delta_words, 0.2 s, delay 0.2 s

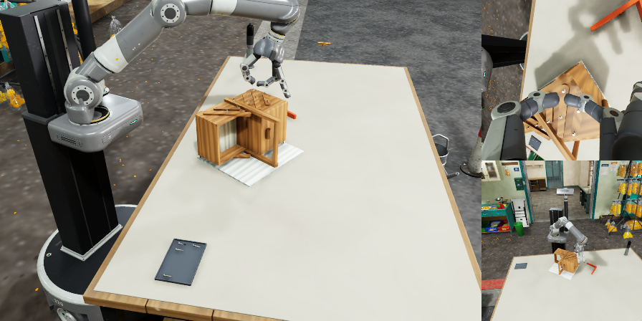R 52 642 1488, -37 93 -4, 92 37 11, 7, tips 0 -16 158, 30 125 157, 0 14 160, -30 122 159. Base. Camera 855, 0 55 84, 100 0 0

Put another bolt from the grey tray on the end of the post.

R up 6 tipaway 0 close 1t500500500i500500500m500501500r500503497 B500500500
